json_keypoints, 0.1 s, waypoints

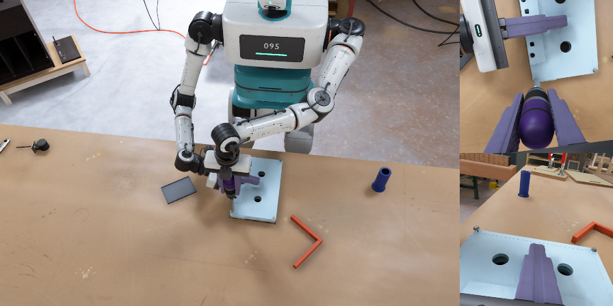R 418 -19 66, -1 95 -32, 100 1 1, 0. L 531 -84 177, 0 0 -100, 2 100 0, 35. Base. Camera 1151 72 1210, -59 -14 -80, -16 99 -5
{"right": {"points": [418.9, -132.2, 104.6, 408.0, -18.8, 65.6, 428.0, -18.6, 65.7]}, "left": {"points": [531.3, -83.4, 297.2, 531.7, -56.2, 177.2, 530.6, -110.8, 177.3]}, "base": [0.0, 0.0, 0.000]}

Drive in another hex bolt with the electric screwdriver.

{"right": {"points": [418.5, -131.8, 101.1, 407.2, -18.9, 60.9, 427.5, -18.7, 60.9]}, "left": {"points": [531.7, -84.5, 290.7, 532.2, -62.1, 170.8, 531.6, -106.6, 170.7]}}
